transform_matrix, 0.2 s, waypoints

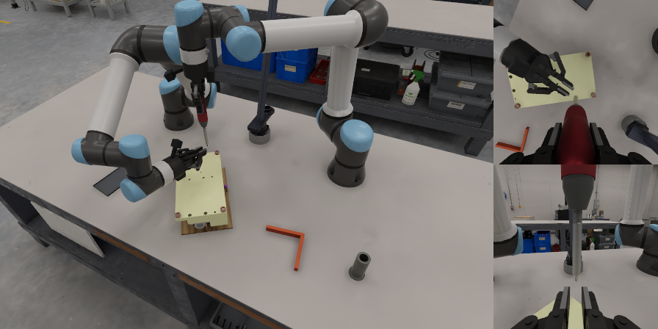R 378 -58 189, -97 18 -17, 18 98 1, 14. L 339 -50 372, 0 -2 -100, -89 -46 1, 33. Camera 1020 484 911, -63 -35 -69, -46 89 -2
right matrix: -0.169 0.177 -0.969 0.378 0.016 0.984 0.177 -0.058 0.985 0.014 -0.170 0.189; gripper: 0.014
left matrix: 0.456 -0.890 -0.001 0.339 -0.890 -0.456 -0.021 -0.050 0.019 0.010 -1.000 0.372; gripper: 0.033

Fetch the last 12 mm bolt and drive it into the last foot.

right matrix: -0.168 0.177 -0.970 0.386 0.016 0.984 0.177 -0.073 0.986 0.014 -0.168 0.188; gripper: 0.015
left matrix: 0.456 -0.890 -0.001 0.339 -0.890 -0.456 -0.022 -0.050 0.019 0.010 -1.000 0.373; gripper: 0.024
